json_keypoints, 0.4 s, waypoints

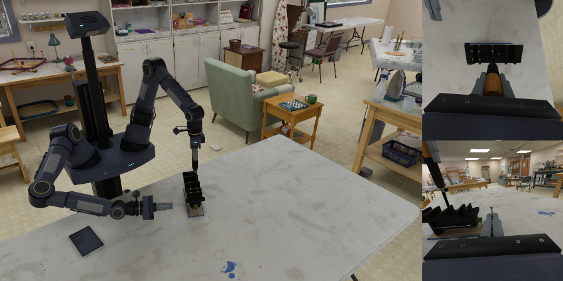R 581 70 129, 43 90 -6, 90 -43 0, 2. L 485 272 270, 0 0 -100, -86 51 0, 28. Base. Camera 1550 -423 1081, -70 52 -50, 59 81 1
{"right": {"points": [529.9, -38.6, 136.2, 571.5, 74.2, 128.9, 591.0, 64.9, 128.9]}, "left": {"points": [485.3, 271.9, 390.4, 464.2, 284.1, 270.5, 505.5, 259.9, 270.3]}, "base": [0.0, 0.0, 0.000]}

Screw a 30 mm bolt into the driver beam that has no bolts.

{"right": {"points": [529.8, -38.5, 136.2, 572.1, 74.0, 129.0, 590.2, 65.5, 129.0]}, "left": {"points": [497.6, 246.8, 424.7, 490.4, 253.5, 304.7, 504.6, 239.4, 304.7]}}
